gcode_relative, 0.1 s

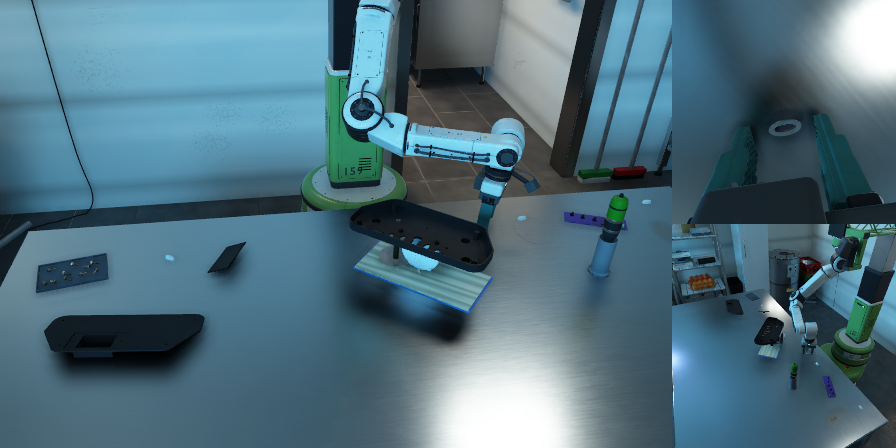R 654 210 21, -5 -7 -100, -84 54 0, 45. Base. Camera 1875 -339 844, -83 12 -55, 14 99 0

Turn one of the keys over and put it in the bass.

G91 G1 X-0.3 Y-0.2 Z1.0 A4.4 B-2.7 C0.0 S42.4
